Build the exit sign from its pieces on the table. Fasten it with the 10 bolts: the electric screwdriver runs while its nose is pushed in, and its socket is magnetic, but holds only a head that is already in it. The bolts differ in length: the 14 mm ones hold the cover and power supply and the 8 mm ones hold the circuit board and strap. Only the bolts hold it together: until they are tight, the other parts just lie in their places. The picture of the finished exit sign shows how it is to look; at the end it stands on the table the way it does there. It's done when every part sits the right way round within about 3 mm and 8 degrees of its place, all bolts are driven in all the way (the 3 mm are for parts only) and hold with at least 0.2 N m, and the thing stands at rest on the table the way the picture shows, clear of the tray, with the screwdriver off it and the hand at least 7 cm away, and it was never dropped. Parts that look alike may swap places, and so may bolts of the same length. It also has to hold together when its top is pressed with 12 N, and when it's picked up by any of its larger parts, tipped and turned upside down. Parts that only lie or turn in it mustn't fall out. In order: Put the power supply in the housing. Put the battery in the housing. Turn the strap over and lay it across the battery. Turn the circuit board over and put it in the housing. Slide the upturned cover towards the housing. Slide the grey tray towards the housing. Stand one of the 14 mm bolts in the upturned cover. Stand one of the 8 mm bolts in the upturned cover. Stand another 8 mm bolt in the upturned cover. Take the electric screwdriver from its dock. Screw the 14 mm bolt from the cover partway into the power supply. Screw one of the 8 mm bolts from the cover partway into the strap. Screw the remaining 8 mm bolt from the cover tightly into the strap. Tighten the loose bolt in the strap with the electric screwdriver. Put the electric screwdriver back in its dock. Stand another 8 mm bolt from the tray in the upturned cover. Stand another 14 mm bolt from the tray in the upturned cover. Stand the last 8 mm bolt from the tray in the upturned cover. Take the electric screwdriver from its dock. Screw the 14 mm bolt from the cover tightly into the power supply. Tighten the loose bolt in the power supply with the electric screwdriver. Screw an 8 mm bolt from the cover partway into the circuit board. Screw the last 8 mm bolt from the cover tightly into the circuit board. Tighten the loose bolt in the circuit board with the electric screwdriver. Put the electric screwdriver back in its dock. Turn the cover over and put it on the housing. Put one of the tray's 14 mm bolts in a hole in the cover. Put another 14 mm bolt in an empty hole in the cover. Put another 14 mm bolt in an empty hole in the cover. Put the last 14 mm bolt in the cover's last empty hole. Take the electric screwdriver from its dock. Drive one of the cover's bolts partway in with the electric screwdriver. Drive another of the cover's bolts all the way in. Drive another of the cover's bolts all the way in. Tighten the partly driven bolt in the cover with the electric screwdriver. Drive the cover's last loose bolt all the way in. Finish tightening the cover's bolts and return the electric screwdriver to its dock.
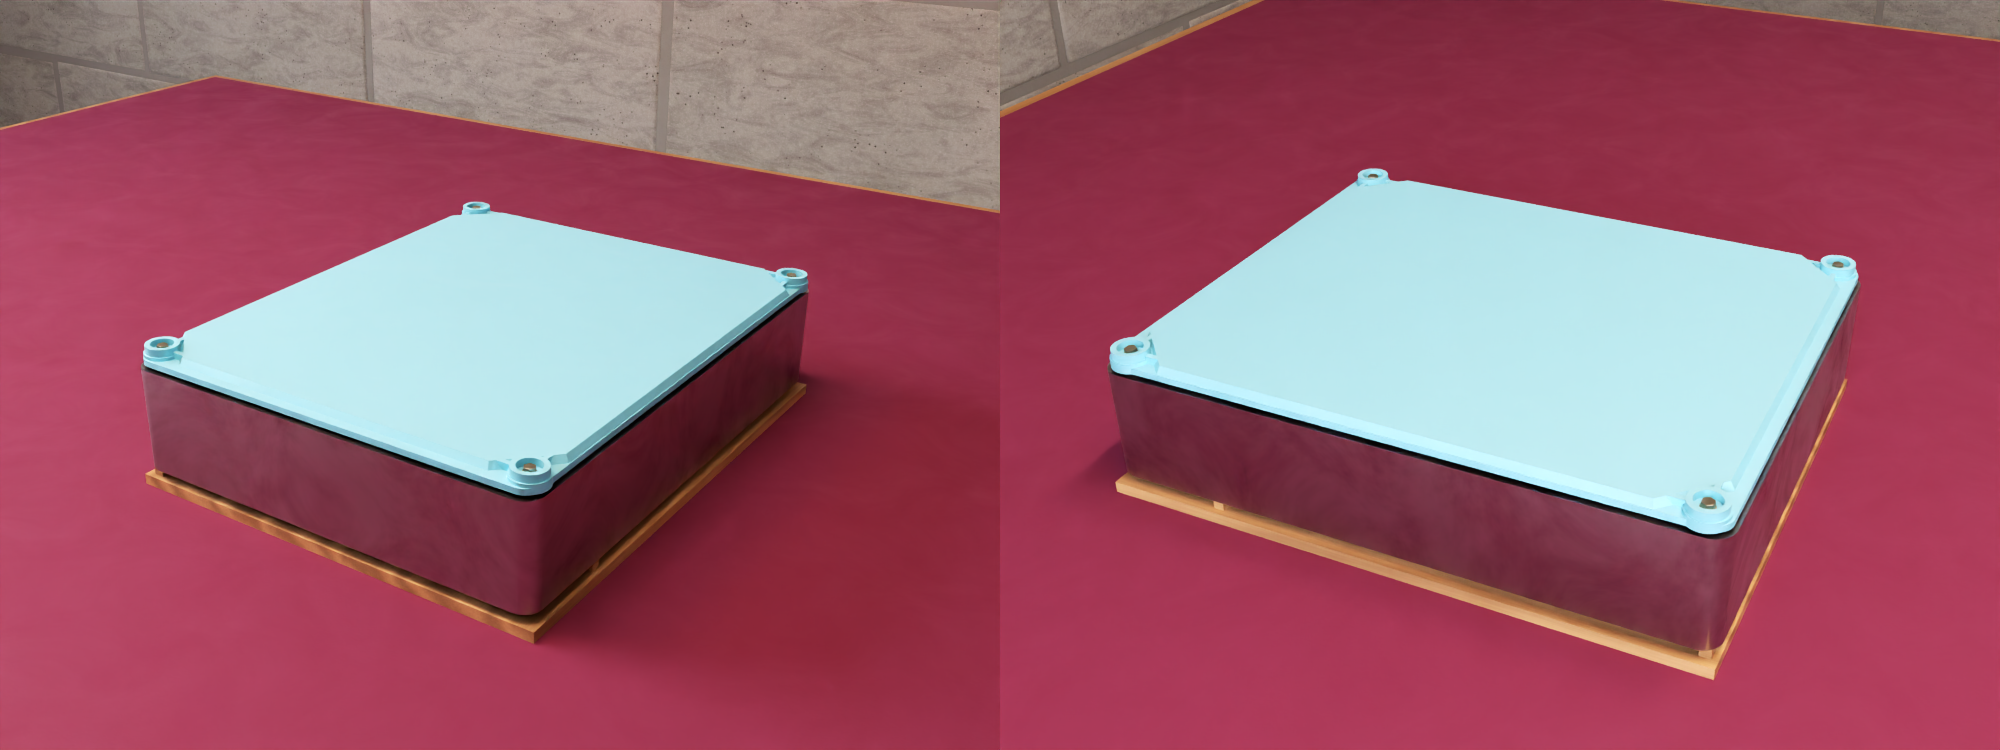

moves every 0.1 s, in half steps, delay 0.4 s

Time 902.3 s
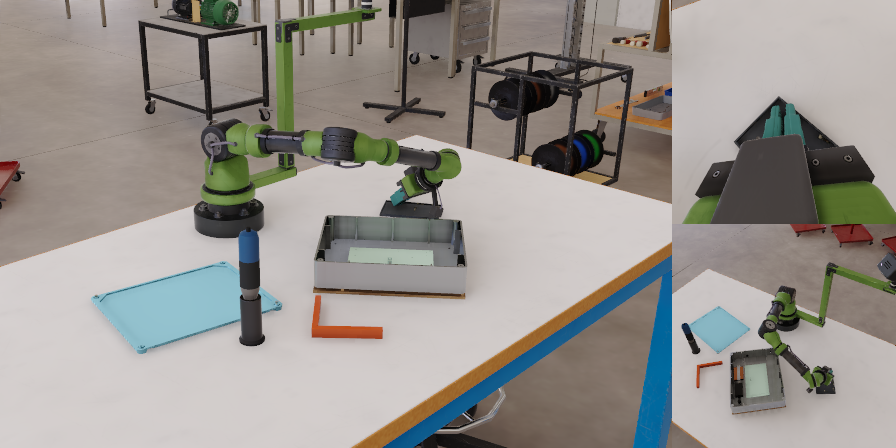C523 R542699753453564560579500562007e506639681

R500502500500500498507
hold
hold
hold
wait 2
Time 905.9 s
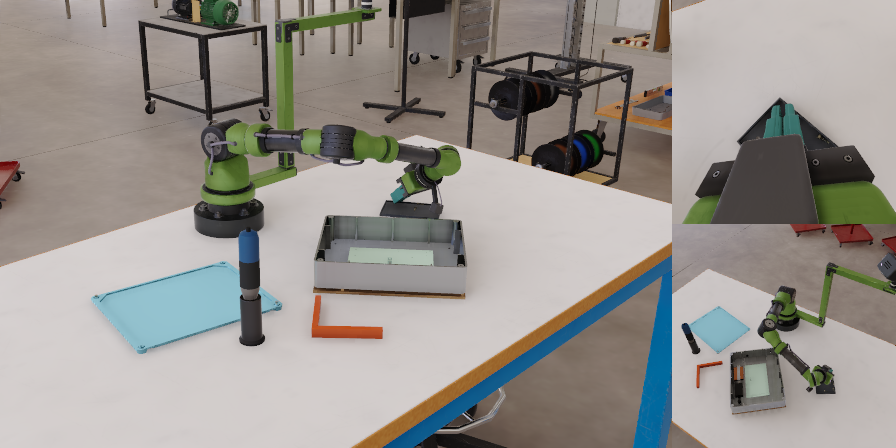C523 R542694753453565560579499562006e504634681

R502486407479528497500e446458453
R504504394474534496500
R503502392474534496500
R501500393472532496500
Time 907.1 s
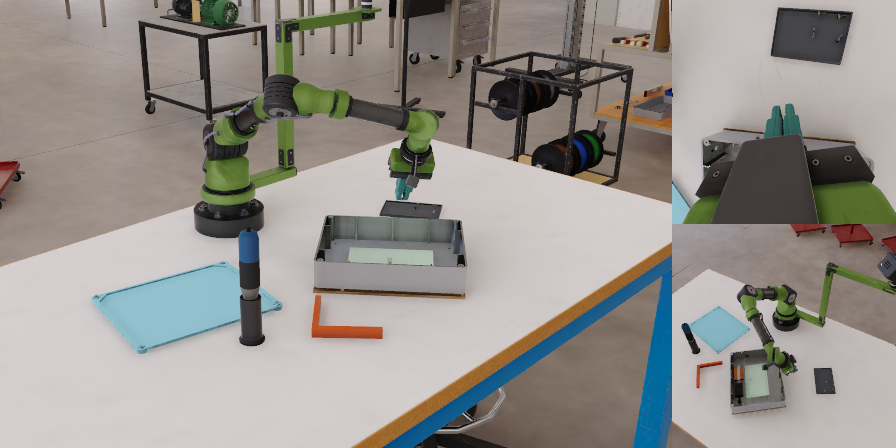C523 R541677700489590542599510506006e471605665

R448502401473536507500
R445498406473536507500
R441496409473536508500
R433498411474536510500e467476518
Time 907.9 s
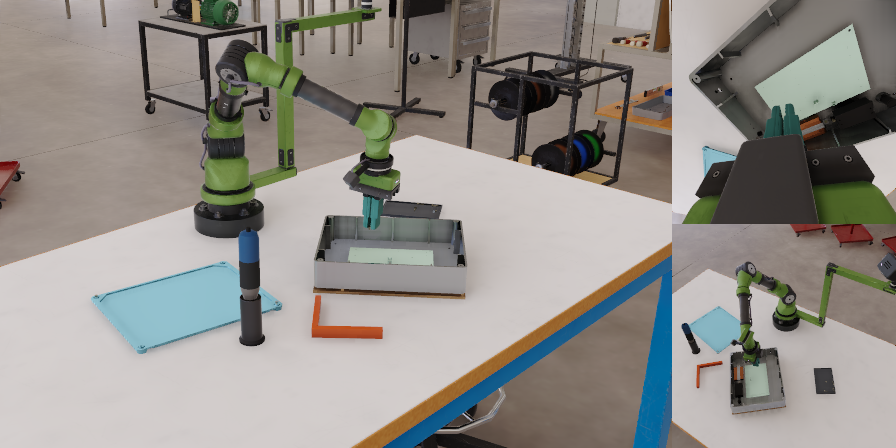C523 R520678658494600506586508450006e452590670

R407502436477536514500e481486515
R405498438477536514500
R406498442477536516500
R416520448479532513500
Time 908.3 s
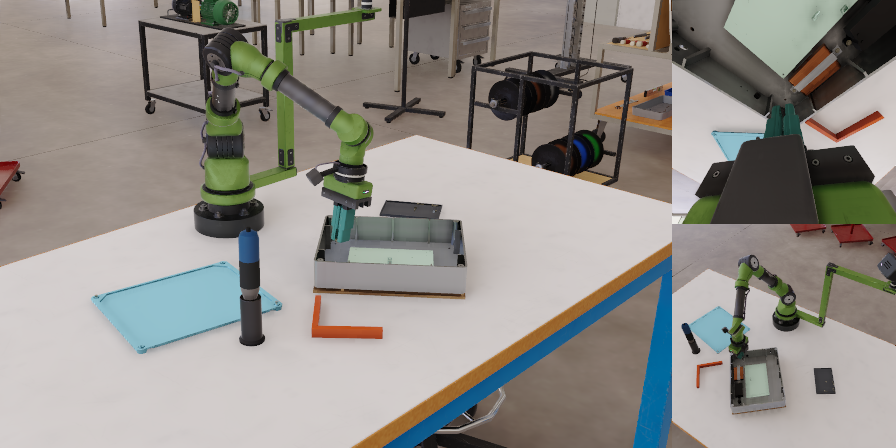C523 R501678641484598490568504427006e447585675

R431548459482526512500
R458568477489516507500e503530460
R485576495
R499564502
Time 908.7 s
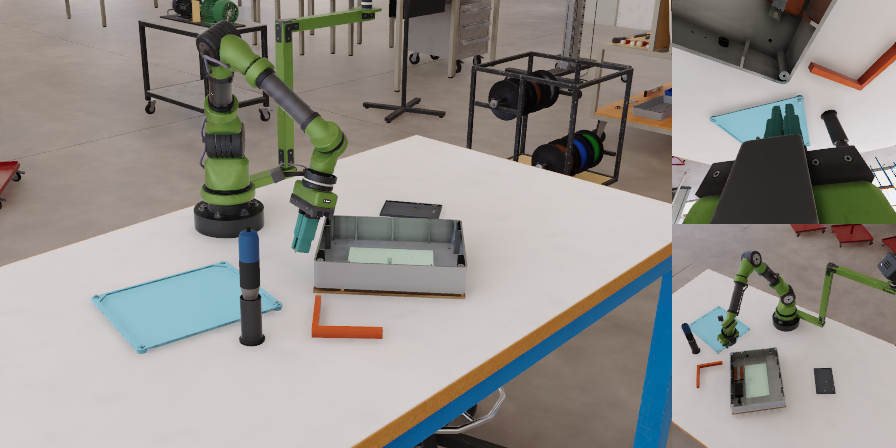C523 R481678628470593480546495411006e444584677

R502544501
R502524501
hold
hold
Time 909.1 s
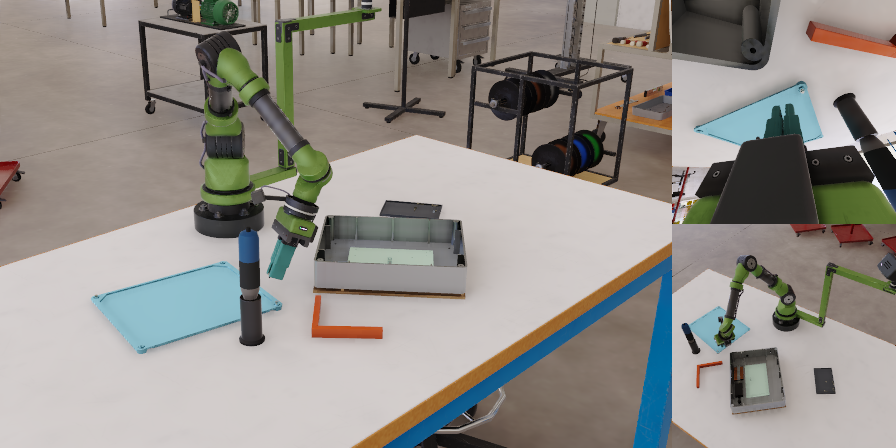C523 R473693624465591477537491407006e446590669

R500500500
hold
hold
hold
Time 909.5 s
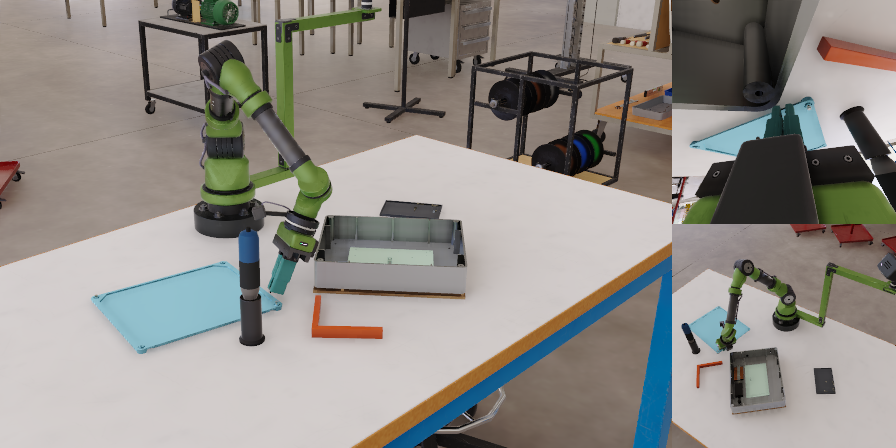C523 R473697624465591477537491408006e446592668

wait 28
R500504500
R500508500
R498510500
R498508499
R500506500
R502504500
R500504500
hold
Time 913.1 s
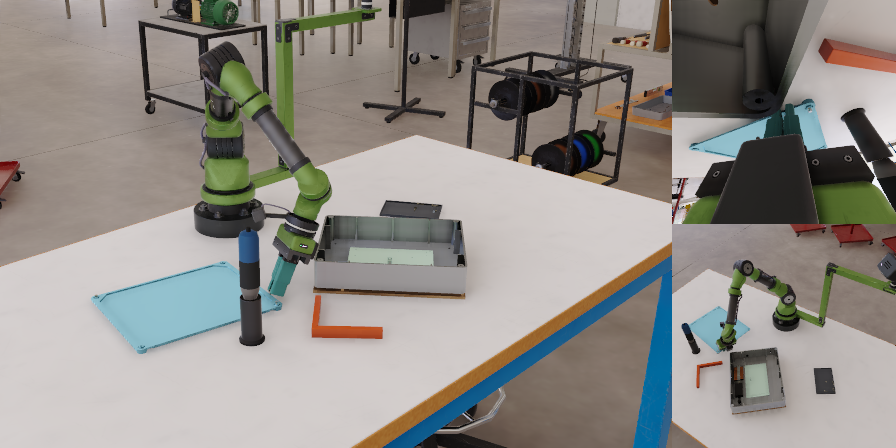C523 R473699624465591477537491408006e447593667

R498506500
R500500500
hold
hold
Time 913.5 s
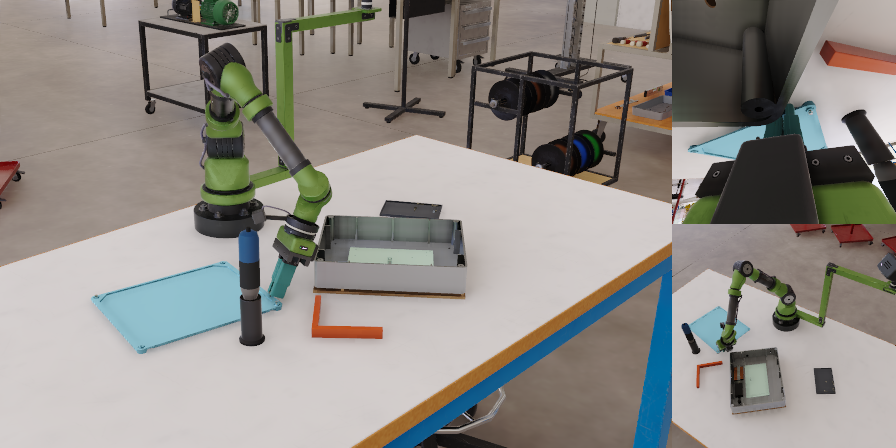C523 R473700624465591477537491408006e447593666

hold
hold
hold
hold
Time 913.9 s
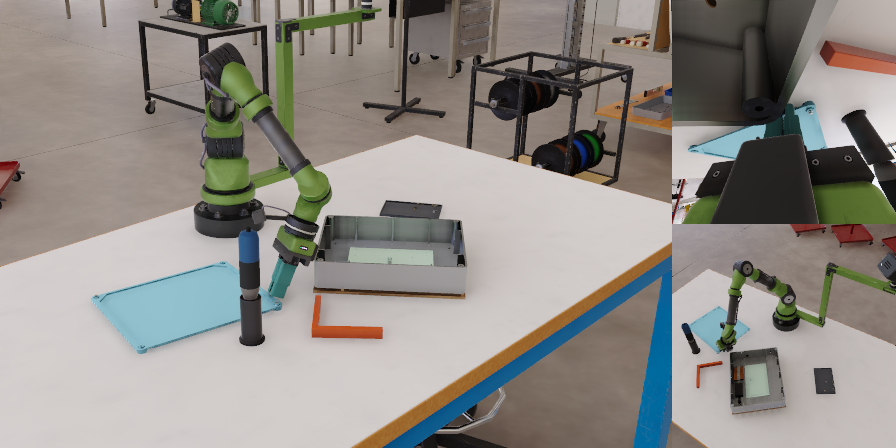C523 R473700624465591477537491408006e447593666

R500500500500500500514
R500500500500500500508
hold
hold
hold
R500500500500500500496
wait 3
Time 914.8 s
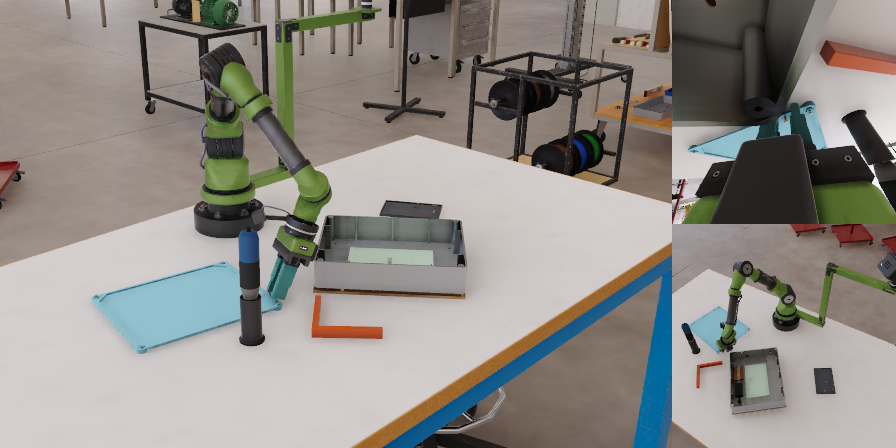C523 R473700624465591477537491408014e447593666

hold
hold
hold
hold
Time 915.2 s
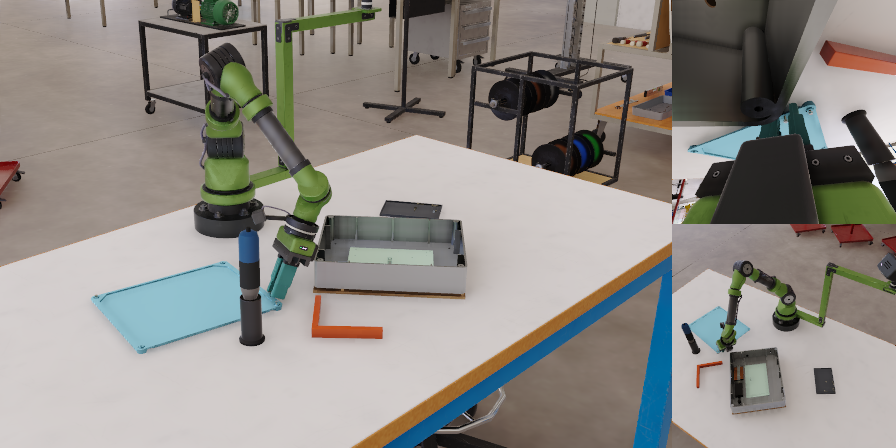C523 R473700624465591477537491408016e447593666

R500500500500500500503
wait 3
R500500500500500500496
R500498500504500493500
R500498500511500485500
R500498500515502478506
R500498500518502471500
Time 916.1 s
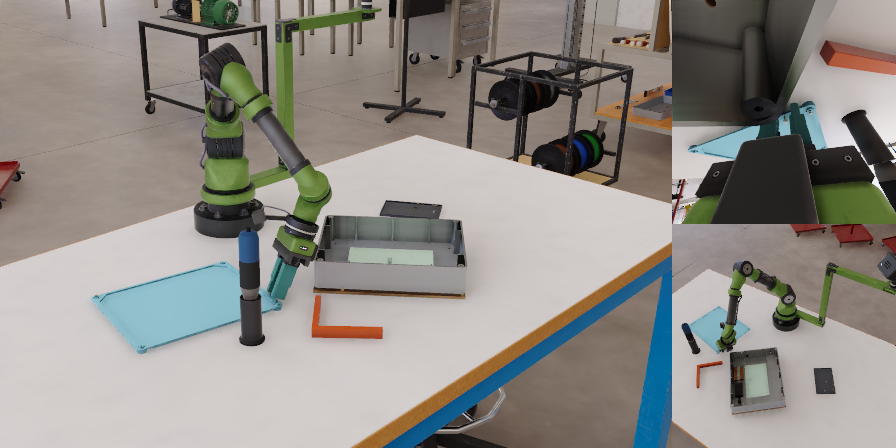C523 R473700624465591477537491408019e447593666

R500496498519502469500
R500494498519502469500e451500503
R500494500514502474500e468498505
R500496500510500481500e481498505
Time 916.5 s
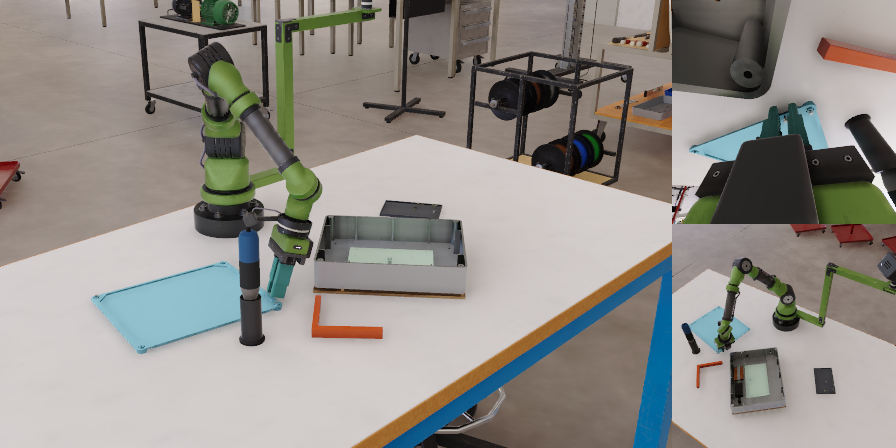C523 R473699624479597487535495407014e438592666

R500498500508500490500
hold
hold
hold
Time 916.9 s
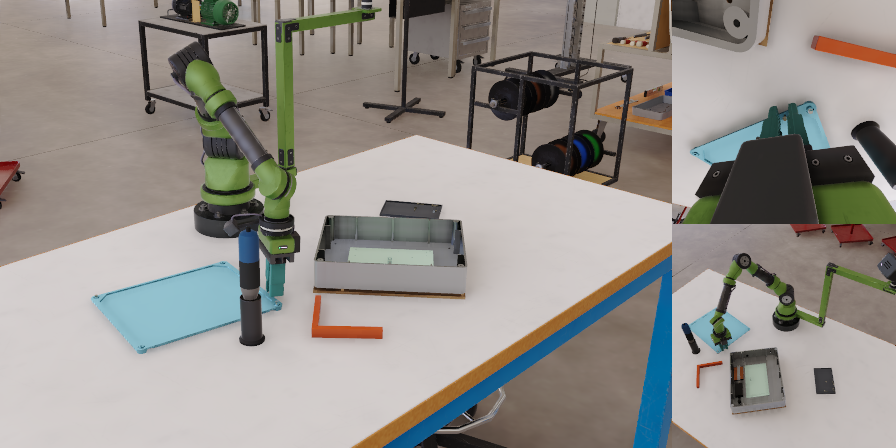C523 R473698624498600498534499406014e430592667

hold
hold
hold
hold
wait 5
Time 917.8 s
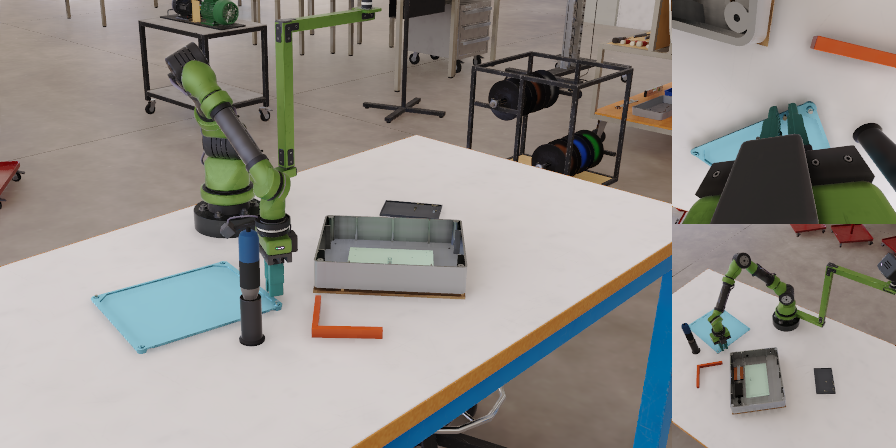C523 R473698624500600500534500406014e430593667

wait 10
R500500500500500498497
hold
hold
R500500500500500502497
hold
R500500500500500500497
hold
hold
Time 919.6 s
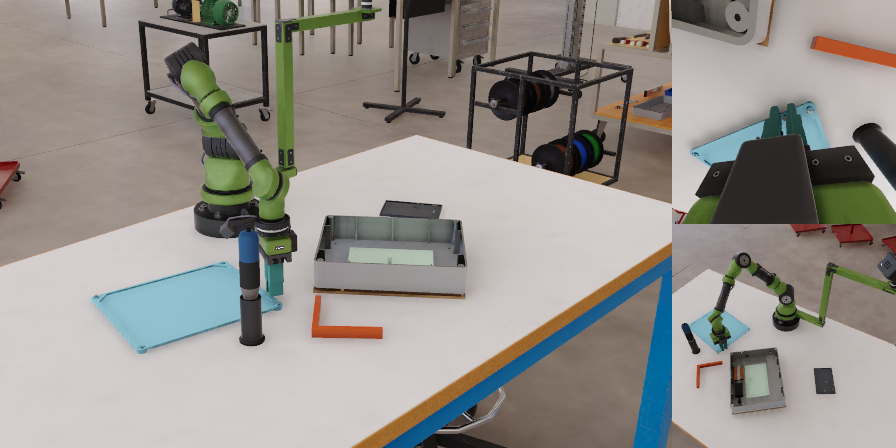C523 R473698624500600500534500406007e430593667

R500500500500500500507
hold
hold
hold
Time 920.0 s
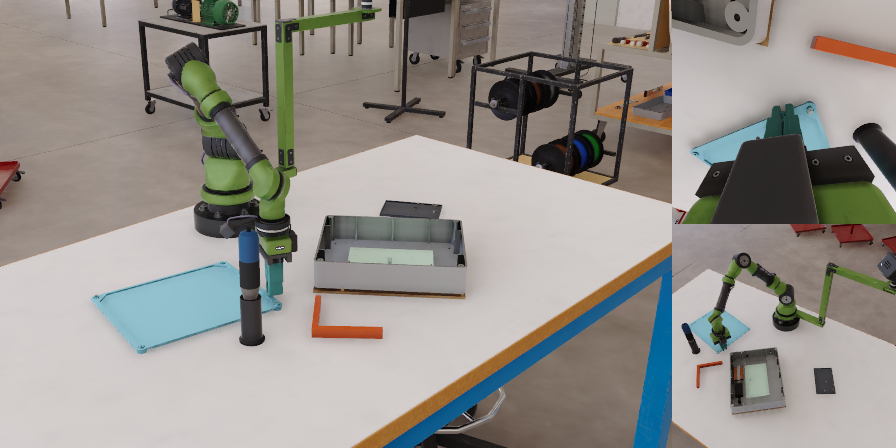C523 R473698624500600500534500406006e430593667

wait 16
R500498500500500500504
R500486502e511486514
R500468502e519474526
R500444500e519464539
R499424496e522460548
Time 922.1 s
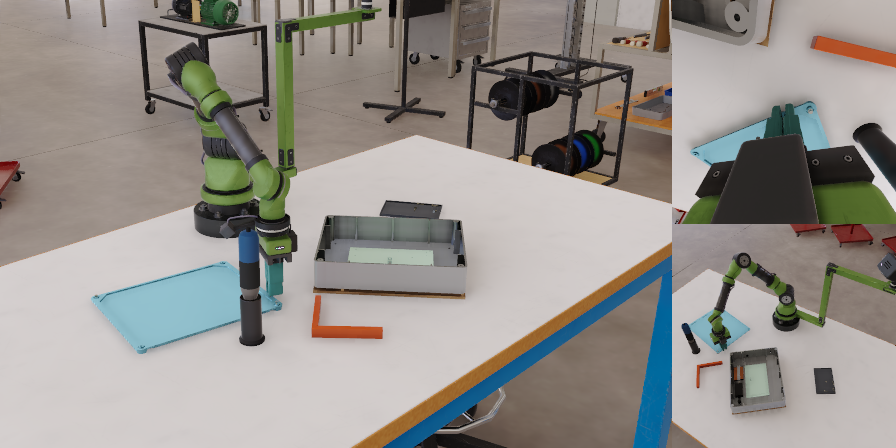C523 R473698624500600500534500406006e430593667

R494410493500502500500e525458554
R484410485500506500500e525464552
R463432464500512500500
R441458442500520500500e499504494
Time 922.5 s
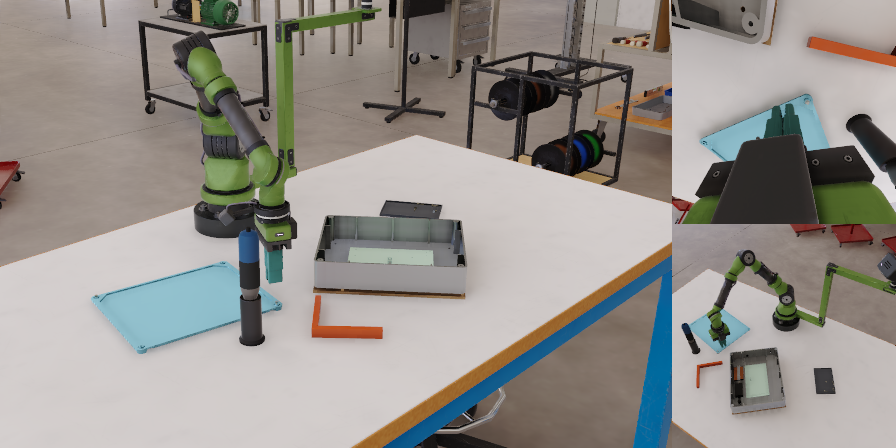C523 R473687623500600500534500406006e434585675

R426482431502524500500e498514476
R424494430500524500500
R422500430500524502500
R422502430500526502500e492530459
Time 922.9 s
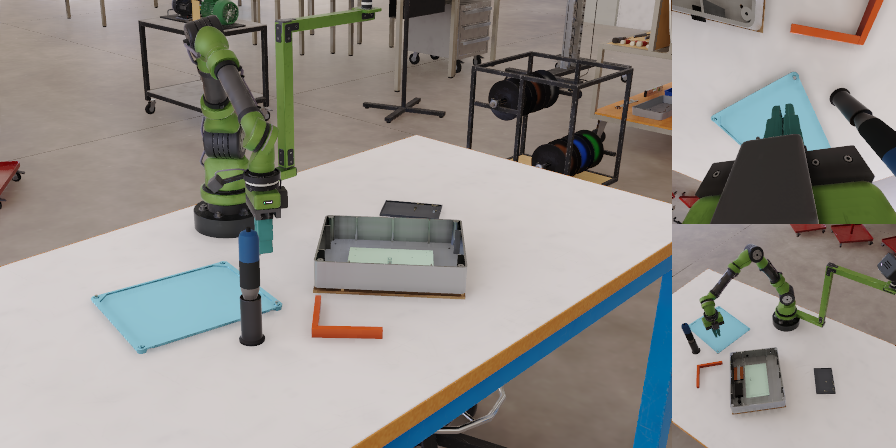C523 R465671616500600500525500403006e436581681

R424502430498526500500
R426500431498524500500
R422500430500524500500
R419500427500526500500
